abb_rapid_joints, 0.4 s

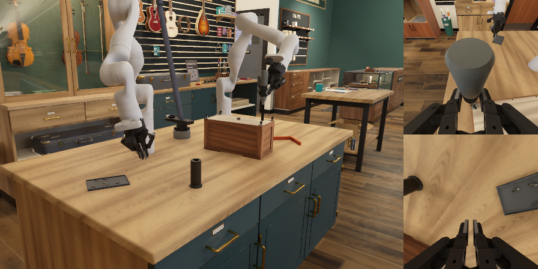R joints -52 35 -4 102 -10 60 5, 345 -577 114, -3 33 -94, -78 -60 -18, 8. L joints 27 32 18 82 -65 69 -76, 551 -53 317, 0 -77 -64, -100 0 -1, 30. Camera 1226 -1304 464, -62 75 -24, 77 64 1
T_ROB_R: MoveAbsJ [-52.4,34.7,-3.5,101.6,-10.5,60.1,4.7], vmax, fine, tool0;
T_ROB_R: g_MoveTo 8.0;
T_ROB_L: MoveAbsJ [27.2,32.4,17.8,82.3,-64.6,69.2,-76.2], vmax, fine, tool0;
T_ROB_L: g_MoveTo 30.1;

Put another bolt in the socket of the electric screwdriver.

T_ROB_R: MoveAbsJ [-49.2,32.6,3.2,106.4,-10.2,51.4,-8.4], vmax, fine, tool0;
T_ROB_R: g_MoveTo 9.0;
T_ROB_L: g_MoveTo 0.0;
